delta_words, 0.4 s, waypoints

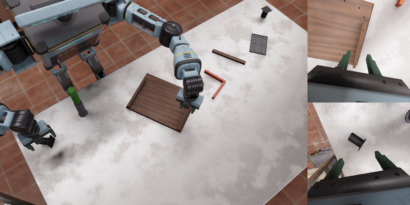R -480 1097 407, 0 100 1, 80 -1 60, 94. L 170 1111 580, 1 100 0, 89 -1 -45, 46. Base. Camera 1961, 1 88 48, 100 -1 0

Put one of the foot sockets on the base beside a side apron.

R left 10 down 17 away 15 tipnear 2 ccw 22 tipright 3 close 35 L right 0
